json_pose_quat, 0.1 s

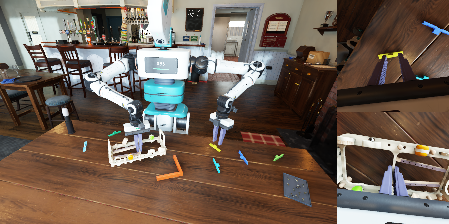R 440 -60 55, 0 0 -100, 51 -86 0, 5. L 273 378 55, 0 0 -100, 72 70 0, 32. Base. Camera 1105 233 644, -88 -17 -45, -19 98 1
{"right": {"position": [0.440, -0.060, 0.055], "rotation": [0.001, -0.965, -0.263, -0.001], "gripper": 0.005}, "left": {"position": [0.273, 0.378, 0.055], "rotation": [0.000, -0.388, -0.922, -0.002], "gripper": 0.032}, "base": [0.000, 0.000, 0.000]}

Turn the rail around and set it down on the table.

{"right": {"position": [0.432, -0.057, 0.055], "rotation": [0.001, -0.895, -0.446, 0.000], "gripper": 0.001}, "left": {"position": [0.273, 0.378, 0.056]}}
